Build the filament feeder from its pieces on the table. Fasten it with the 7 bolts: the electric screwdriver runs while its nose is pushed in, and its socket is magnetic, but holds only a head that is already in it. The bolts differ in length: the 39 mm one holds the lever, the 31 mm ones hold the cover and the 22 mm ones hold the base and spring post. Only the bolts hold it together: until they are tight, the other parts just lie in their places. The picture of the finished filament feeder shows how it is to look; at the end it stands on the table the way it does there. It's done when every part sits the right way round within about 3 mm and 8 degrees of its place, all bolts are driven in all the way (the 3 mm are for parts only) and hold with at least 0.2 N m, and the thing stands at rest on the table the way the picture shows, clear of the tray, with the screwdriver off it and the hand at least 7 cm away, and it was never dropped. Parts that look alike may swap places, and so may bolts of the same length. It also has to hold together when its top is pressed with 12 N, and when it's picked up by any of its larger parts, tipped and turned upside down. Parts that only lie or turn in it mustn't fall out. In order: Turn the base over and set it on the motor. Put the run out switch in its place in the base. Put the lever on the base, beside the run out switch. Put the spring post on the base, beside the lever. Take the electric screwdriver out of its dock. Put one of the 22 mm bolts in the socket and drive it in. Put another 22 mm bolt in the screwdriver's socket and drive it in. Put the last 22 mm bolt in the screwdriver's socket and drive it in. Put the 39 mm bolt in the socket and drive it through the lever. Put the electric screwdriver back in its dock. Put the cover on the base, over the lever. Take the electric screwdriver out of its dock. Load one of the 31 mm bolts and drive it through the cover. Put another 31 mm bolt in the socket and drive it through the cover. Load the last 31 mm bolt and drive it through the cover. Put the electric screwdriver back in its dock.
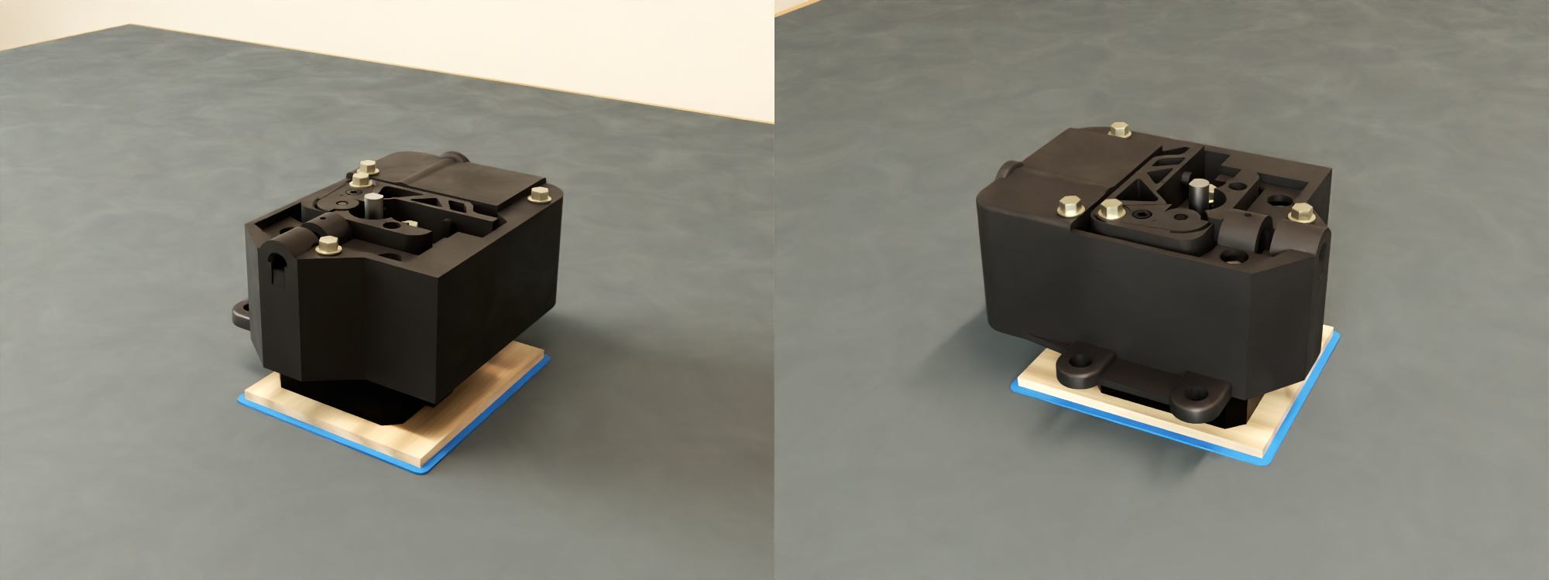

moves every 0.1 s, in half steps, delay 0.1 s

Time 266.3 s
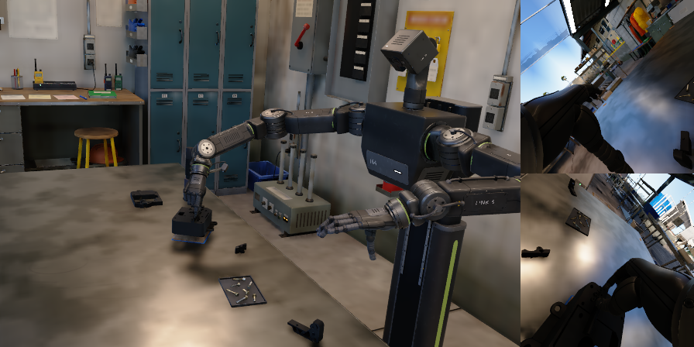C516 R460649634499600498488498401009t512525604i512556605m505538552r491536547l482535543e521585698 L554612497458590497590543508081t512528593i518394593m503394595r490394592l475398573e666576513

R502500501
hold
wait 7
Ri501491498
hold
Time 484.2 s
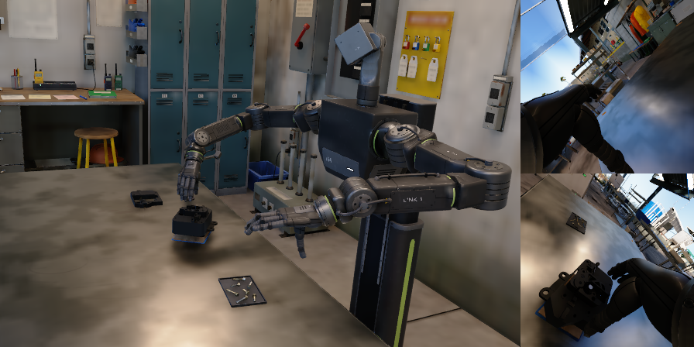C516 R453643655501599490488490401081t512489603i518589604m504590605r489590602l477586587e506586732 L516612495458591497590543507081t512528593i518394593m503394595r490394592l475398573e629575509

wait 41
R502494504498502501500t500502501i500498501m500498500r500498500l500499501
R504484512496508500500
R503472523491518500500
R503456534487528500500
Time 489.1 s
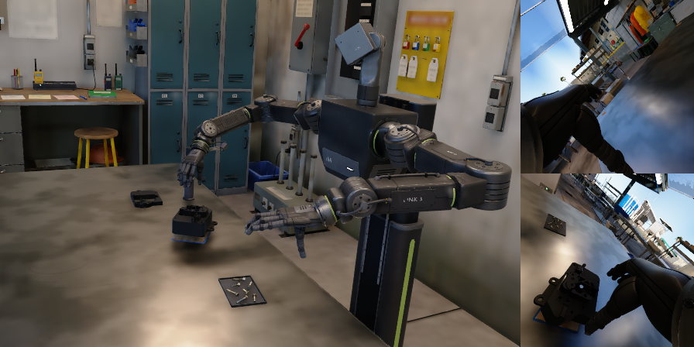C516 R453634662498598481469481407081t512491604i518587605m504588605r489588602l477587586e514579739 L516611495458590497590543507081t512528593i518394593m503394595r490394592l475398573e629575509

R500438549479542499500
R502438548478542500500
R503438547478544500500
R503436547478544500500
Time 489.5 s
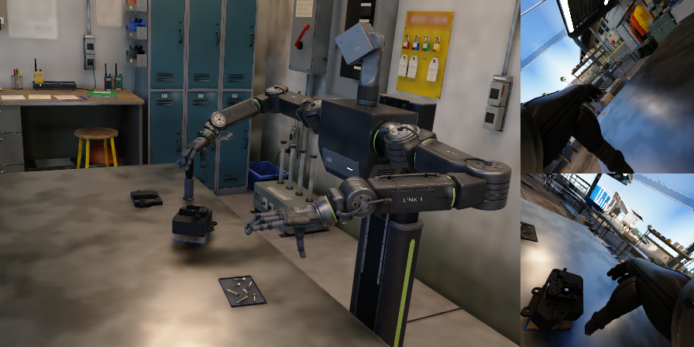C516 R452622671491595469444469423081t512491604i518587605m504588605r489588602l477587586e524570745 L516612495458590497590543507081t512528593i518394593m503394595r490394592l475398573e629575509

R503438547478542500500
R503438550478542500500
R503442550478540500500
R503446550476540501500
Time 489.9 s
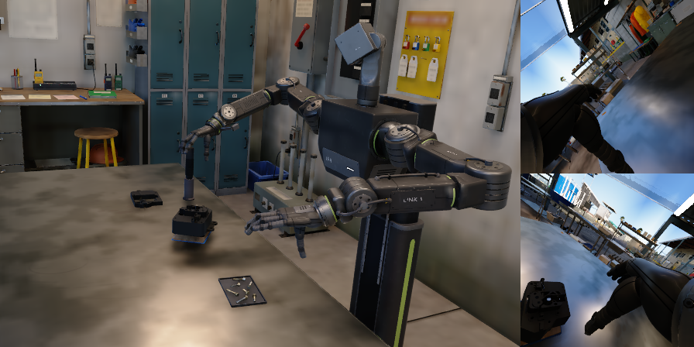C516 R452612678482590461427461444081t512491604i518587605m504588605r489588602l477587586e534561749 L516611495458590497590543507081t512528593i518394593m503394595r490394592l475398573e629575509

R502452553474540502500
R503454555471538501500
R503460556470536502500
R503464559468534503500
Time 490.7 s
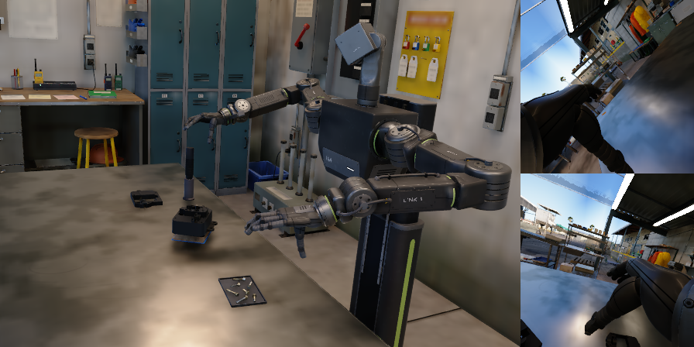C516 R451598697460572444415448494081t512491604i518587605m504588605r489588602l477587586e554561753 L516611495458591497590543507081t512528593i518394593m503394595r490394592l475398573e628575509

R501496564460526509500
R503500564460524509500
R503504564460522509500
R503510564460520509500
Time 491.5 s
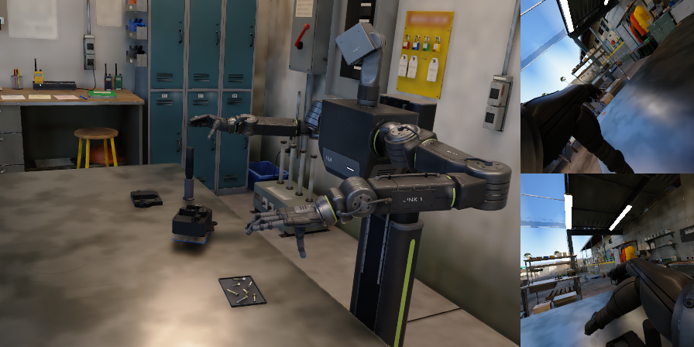C516 R451600719438537430424450541081t512491604i518587605m504588605r489588602l477587586e569596749 L516611495458591497590543507081t512528593i518394593m503394595r490394592l475398573e628575509

R499576583453504501500
R501588582455498500500
R502598581457494499500e470578448
R500606580459492498500
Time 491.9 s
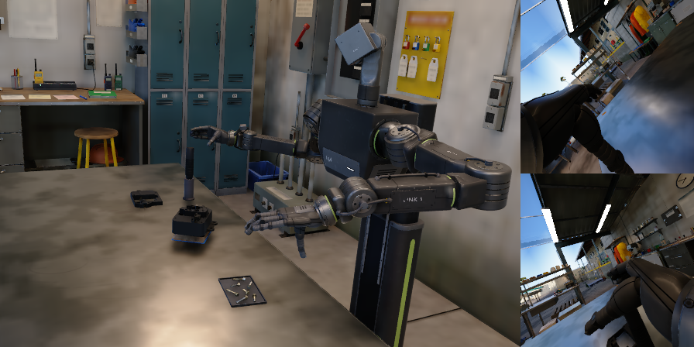C516 R450610731437519425425460553081t512491604i518587605m504588605r489588602l477587586e568617739 L516611495458591497590543507081t512528593i518394593m503394595r490394592l475398573e628575509

R500610580461490497500
R498610581461490497500
R494604572462490496500
R485588550467492496500e404514478
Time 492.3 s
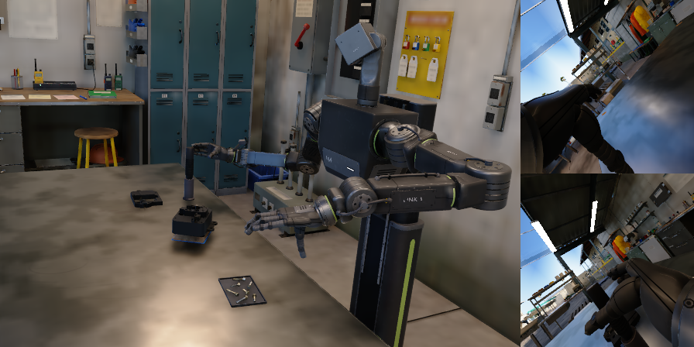C516 R450629746442498419421476557081t512491604i518587605m504588605r489588602l477587586e559626733 L516611495458590497590543507081t512528593i518394593m503394595r490394592l475398573e628575509

R477566521474492497500
R471536487
R472512471
hold
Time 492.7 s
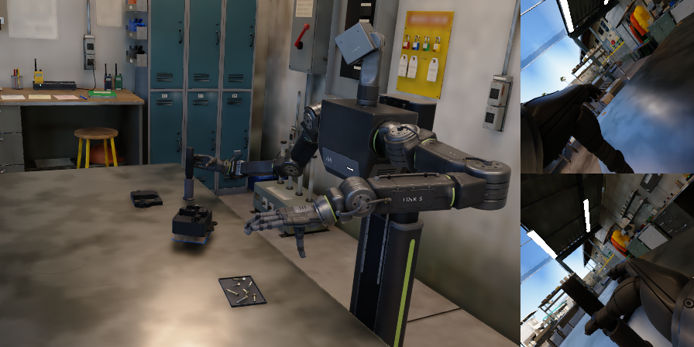C516 R446639749446487417419484556081t512491604i518587605m504588605r489588602l477587586e545628729 L516611495458591497590542507081t512528593i518394593m503394595r490394592l475398573e628575509

R494496487499502498500
hold
hold
R501500502500500500500
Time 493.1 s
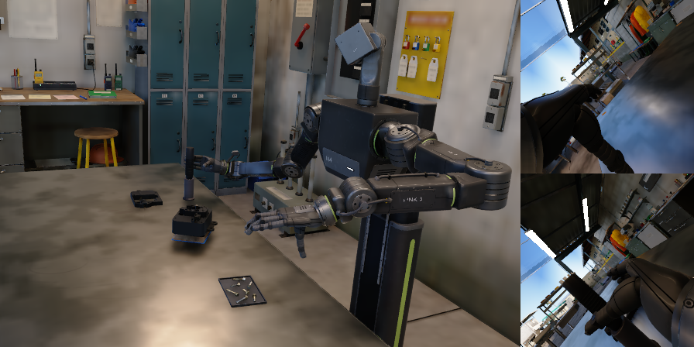C516 R444639747445487418419485557081t512491604i518587605m504588605r489588602l477587586e544629728 L516611495458590497590543507081t512528593i518394593m503394595r490394592l475398573e628575509

hold
hold
hold
hold
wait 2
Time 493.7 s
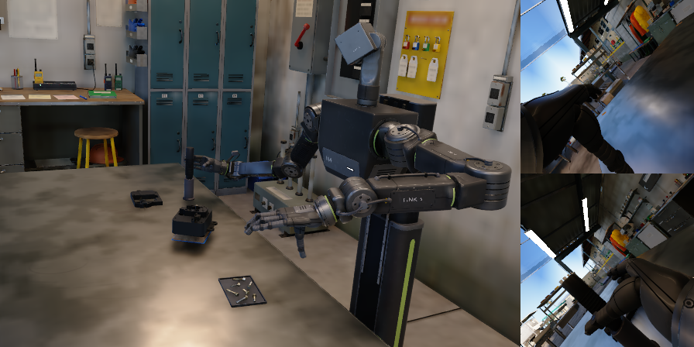C516 R444639747445487417419485556081t512491604i518587605m504588605r489588602l477587586e544629728 L516612495458591497590543507081t512528593i518394593m503394595r490394592l475398573e628575509

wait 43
R502498499
R496496488502500499500
R487494473505500497500
R479492457507500496500
R472492449507500496500
R470492444
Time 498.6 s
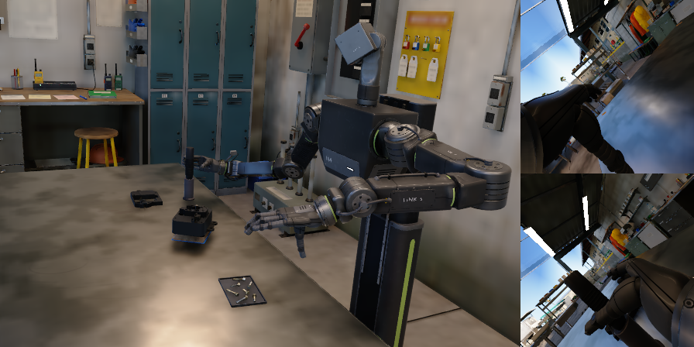C516 R442639743445490417419485556081t512491604i518587605m504588605r489588602l477587586e545629727 L516611495458591497590543507081t512528593i518394593m503394595r490394592l475398573e628575509

R467494443
R468494449
R472496458e489506492
R479496466
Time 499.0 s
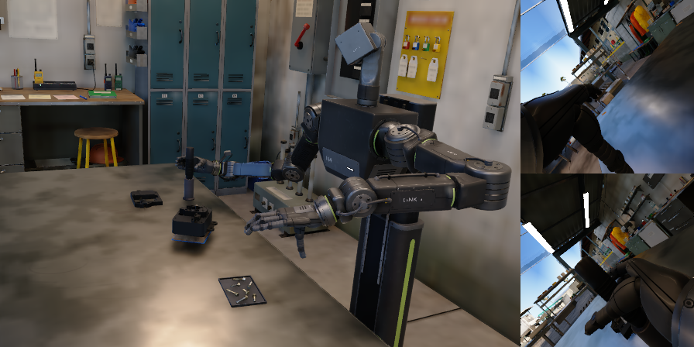C516 R436638734445492417418485556081t512491604i518587605m504588605r489588602l477587586e544632724 L516612495458591497590542507081t512528593i518394593m503394595r490394592l475398573e628575509

R484496472
R488496481
hold
hold
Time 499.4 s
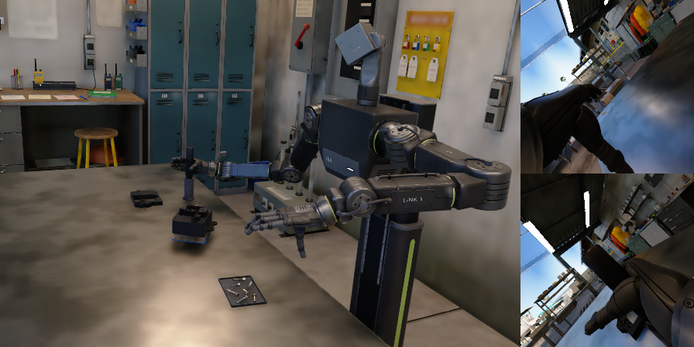C516 R433637728445492417418485556081t512491604i518587605m504588605r489588602l477587586e543632723 L516611495458591497590543507081t512528593i518394593m503394595r490394592l475398573e628576509

hold
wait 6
Rt501501500i500496501m500499500
Rt505512503i500474501m500487500r500494501l500499501
Rt512539499i500450483m501457486r500471497l501483506
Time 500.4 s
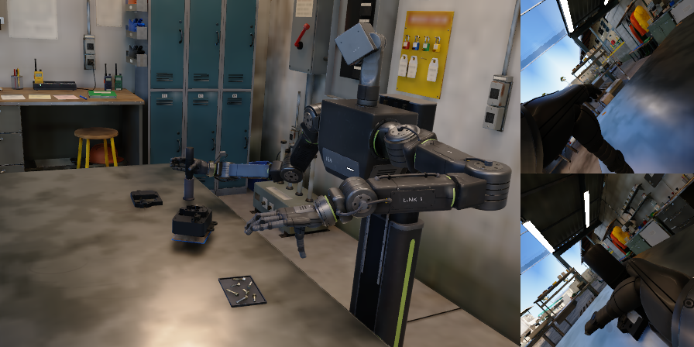C516 R433637728445492417418485556081t513492604i518584606m504587605r489588602l477587586e543632723 L516611495458591497590543507081t512528593i518394593m503394595r490394592l475398573e628576509

Rt512550491i499452458m501449463r502445472l504456499
Rt511546482i500476452m500463454r502452451l506446475
Rt505526485i500497468m500488465r502476454l504464454
Rt503516487i500502486m500498482r501497475l501489463
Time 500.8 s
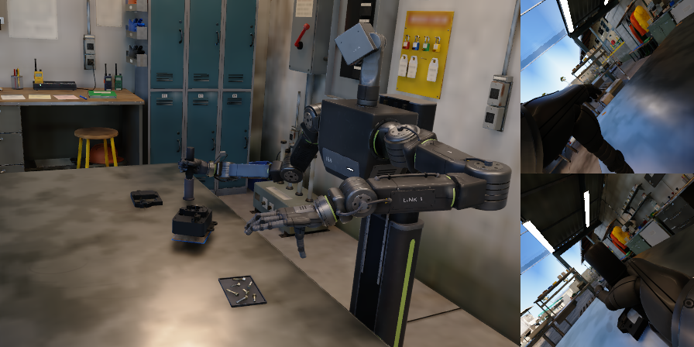C516 R432637728445492417418485556000t527544595i517532567m504534568r491531567l482533576e543632723 L516612495458591497590543507081t512528593i518394593m503394595r490394592l475398573e628576509

Rt501511489i500503487m500500486r500501485l499503482
Rt501507492i500504486m500501486r500502485l499503483
Rt499508494i500505486m501502485r500503483l500503482
Rt500506495i501506484m501503484r500504482l500504481
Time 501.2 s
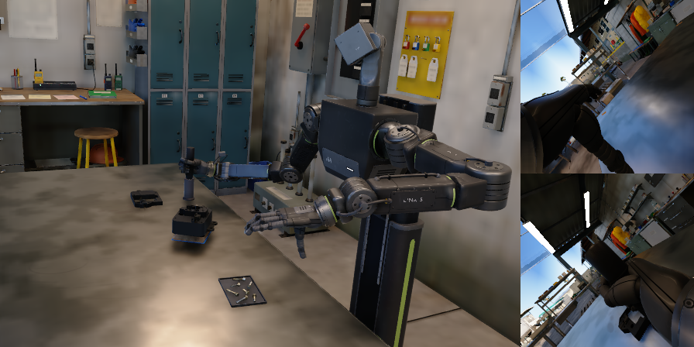C516 R432637727445491417418485556000t529550587i517532565m504533566r492529564l482529562e543633723 L516612495458591497590543507081t512528593i518394593m503394595r490394592l475398573e629575509

Rt500505496i501507483m501503483r500506480l500506480
Rt501506496i501508484m500504482r500507480l500506479
R504484504t501506496m500505482r500508479
R504464504t501507496i501507483m500506481l499507479
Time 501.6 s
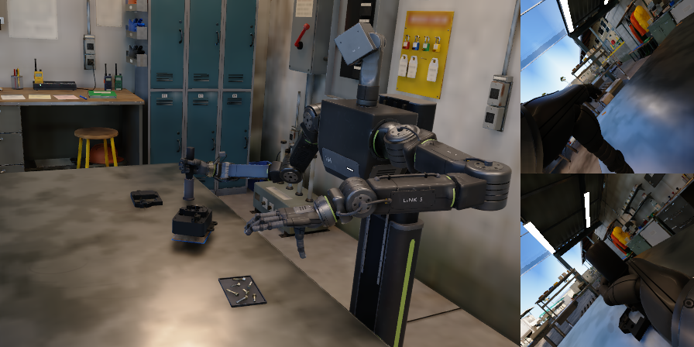C516 R432637727445491417418485556000t528551586i517532565m505532565r492529563l482528562e543633723 L516612495458591497590542507081t512528593i518394593m503394595r490394592l475398573e629575509

R504446504i501508483r499508478
R505434502t501508496i501507482m500506480r499508479l499508478
R502430499i501508483r499508478
R502428499t500509495i501507482m500506480r499508479l499508478
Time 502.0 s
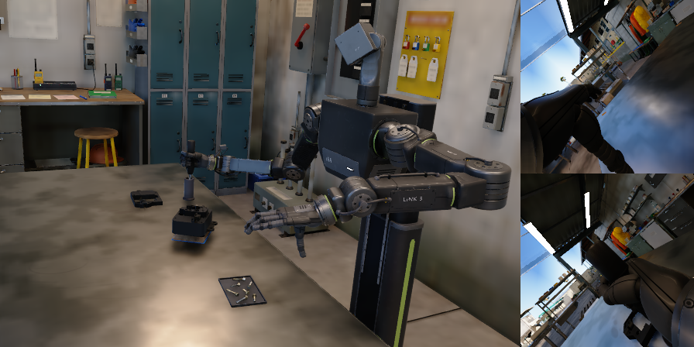C516 R433629728445492417418485556000t529551586i517531564m505531564r492528562l482527561e545631726 L516611495458590497590543507081t512528593i518394593m503394595r490394592l475398573e629575509

R502418499t500510495r500508477l499508477
R502404499i500507481m500506479r500509479
R502404499t500511494m500507480r500508477l499509476
R501414497m500507480r499509478l498509477e506452544
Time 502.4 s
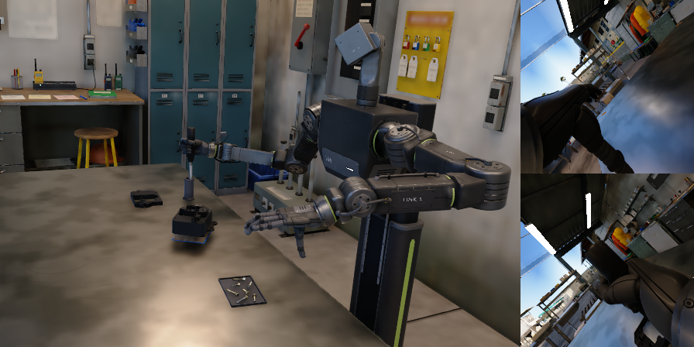C516 R432617728445492417418485556000t529551588i517531564m505531564r492527562l483526560e548626731 L516611495458591497590542507081t512528593i518394593m503394595r490394592l475398573e628576509

R501440497t499512492m500507479r499509476l498509476
Rt499512492
Rt498512492i501508481m500507479
Rm500508478l498511477
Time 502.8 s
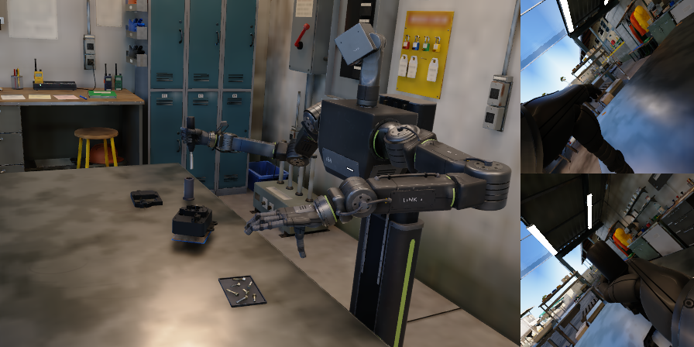C516 R432606727445492417418485556000t530554587i517530563m505529563r493525560l483523559e549620737 L516611495458591497590542507081t512528593i518394593m503394595r490394592l475398573e628576509

Rt498511492
R503498501502498499500
Ri500508480
hold
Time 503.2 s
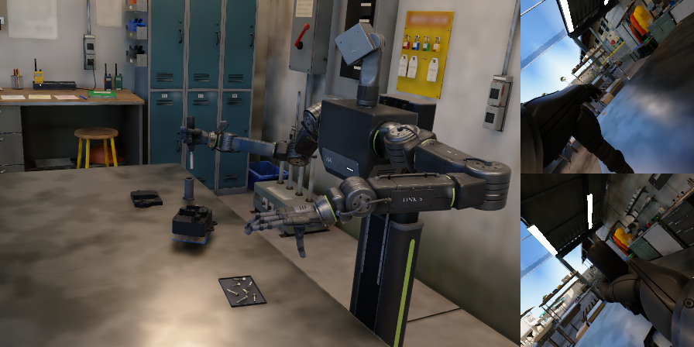C516 R432606728445492417418485555000t530554586i517530563m505528562r493524560l483523558e549620737 L516611495458591497590543507081t512528593i518394593m503394595r490394592l475398573e628576509

Rl498512478
hold
hold
Ri501508479
Rt497511492l499512478
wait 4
Ri500508479
hold
Rt498510493m499509479l498513479
hold
hold
Rl499513480
hold
hold
hold
Rm500509479
hold
hold
Rl498512481
Rt498509494
hold
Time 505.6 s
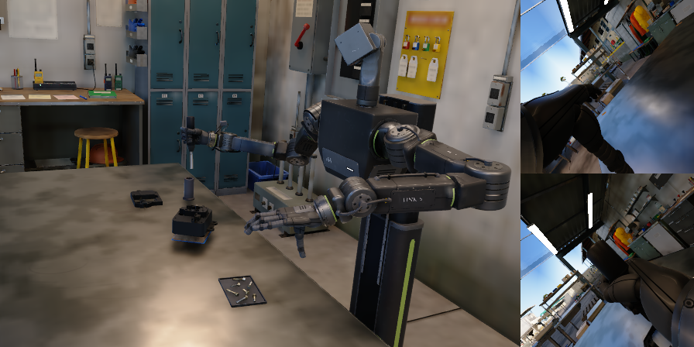C516 R432606728446492416418485555000t529554586i516530563m505528562r493524560l484523558e548619737 L516611495458591497590542507081t512528593i518394593m503394595r490394592l475398573e628576509

hold
Ri501508479
hold
hold
hold
hold
Rt499509494l498512482
hold
hold
Rt498509495
hold
Rl497512482
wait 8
R503494501
R504476498509498500500t497510493
R504454496517496503500
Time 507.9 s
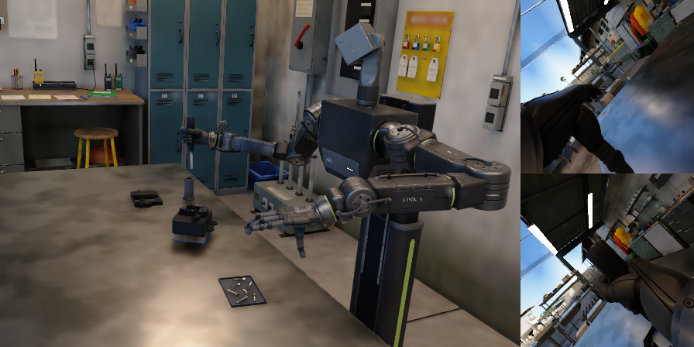C516 R432606728446492416418485555000t529554587i517530563m505528562r493524560l483523558e548619737 L516611495458591497590542507081t512528593i518394593m503394595r490394592l475398573e628576509

R505424493530492505500l497511482
R505402488538490505500r498511478e489436537
R506386481544486507500
R507382474546484508500
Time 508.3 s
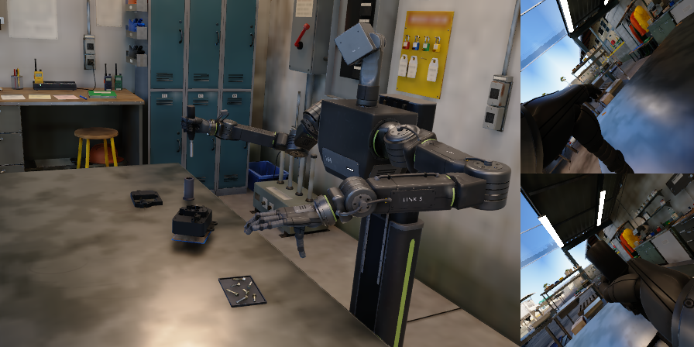C516 R433597727449502414416476549000t529554587i517530563m505528562r493524560l483523558e548612742 L516611495458591497590543507081t512528593i518394593m503394595r490394592l475398573e628576509

R505388460545480509500
R504396445544478507500t498510493
R501408421541474506500
R501418403538472505500
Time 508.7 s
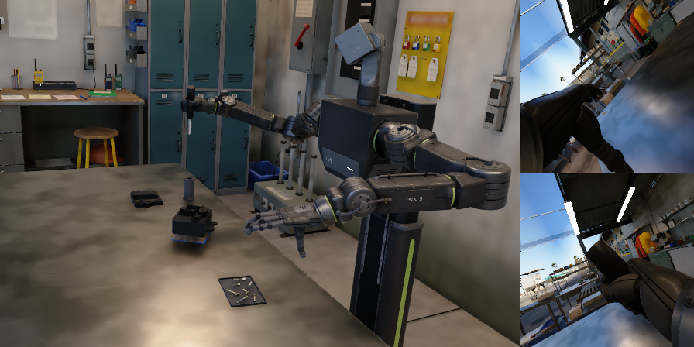C516 R433577719459525413413460530000t529554586i516530563m505528562r492524559l483523558e544599748 L516611495458591497590543507081t512528593i518394593m503394595r490394592l475398573e628575509

R501434386536468505500
R504448373530466503500r499512478l498512482
R504462369526466503500
R505474366522466500500
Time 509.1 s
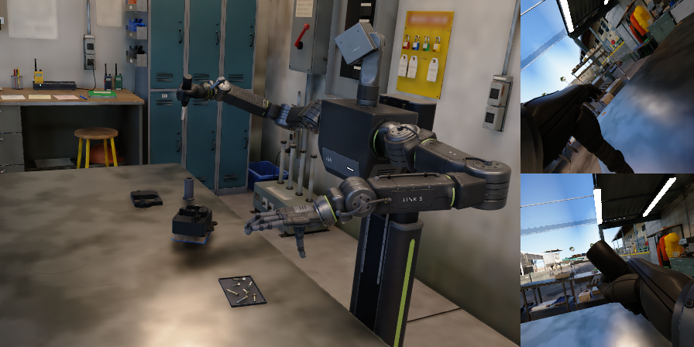C516 R434567700474542413411455505000t529554586i516530563m505528562r493524559l483523558e536588749 L516611495458591497590542507081t512528593i518394593m503394595r490394592l475398573e628575509

R508484369520466499500
R515494368516466496500
R522504369512466496500
R526510369509464496500t499509494
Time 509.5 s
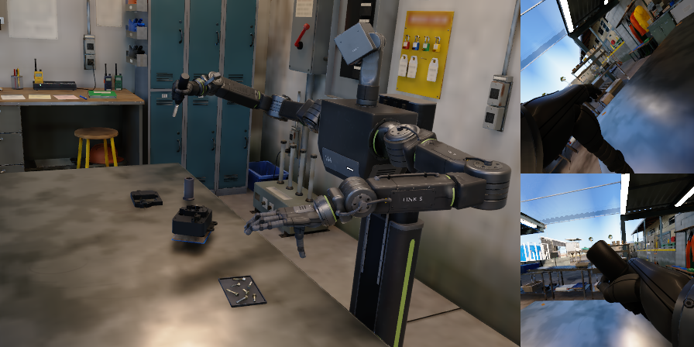C516 R435565680490550414412456485000t529554586i516530562m505528562r493524559l483523558e527578747 L516611495458591497590542507081t512528593i518394593m503394595r490394592l475398573e629575509

R530518371504464494500l498511481
R532524375503466492500
R535530378499466489500t498509494
R540534382496466488500
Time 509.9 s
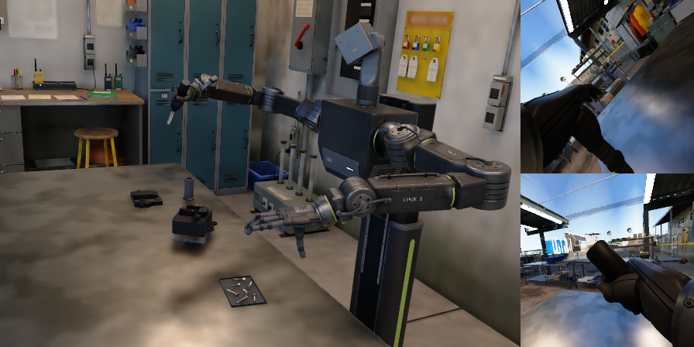C516 R441569656511553416416460463000t530554586i516530562m505527561r493524559l483523558e518571742 L516612495458591497590542507081t512528593i518394593m503394595r490394592l475398573e629575509

R541538395491468487500r499512479
R543542407488472484500
R546544421484476481500
R547544437481480480500m500510481
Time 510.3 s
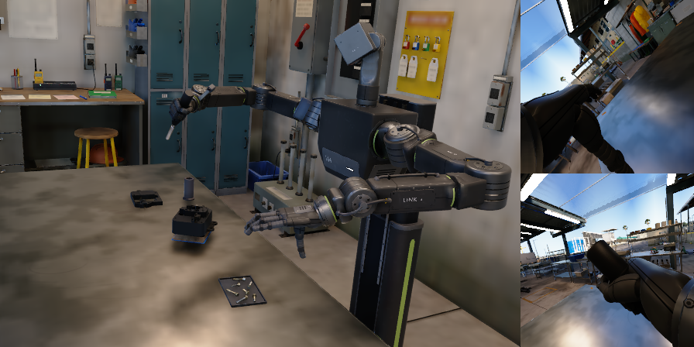C516 R448576637531547418421465450000t530554586i516530562m505527561r493524559l483523558e509567736 L516612495458591497590542507081t512528593i518394593m503394595r490394592l475398573e629575509

R545544451479484479500
R543548465478488478500
R539554480476492474500
R538558495473496473500
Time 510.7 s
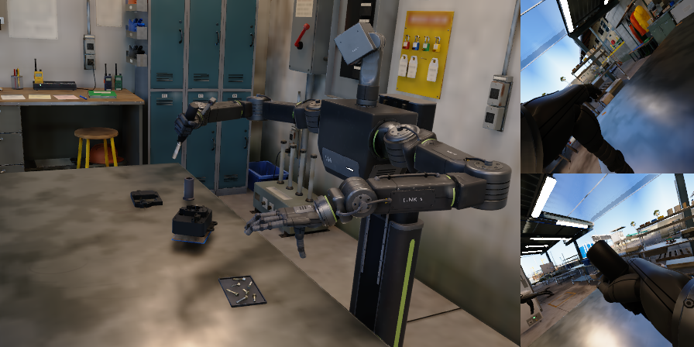C516 R456583628544532416422469446000t530554586i516530562m505527561r493524559l483523558e505578732 L516612495458591497590542507081t512528593i518394593m503394595r490394592l475398573e629575509

R533566517472502471500
R530574539473510469500
R523580556474516466500
R520580564474520466500
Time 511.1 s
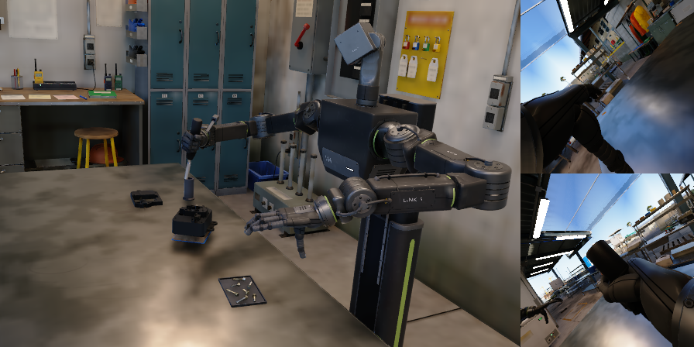C516 R461594631547511412416475452000t530554586i516529562m505527561r493523559l483523558e511595733 L516612495458591497590543507081t512528593i518394593m503394595r490394592l475398573e629575509

R514568560479518470500e585596505
R511552548484514477500l497512482
R506532530491508487500m499510482
Rr499512480
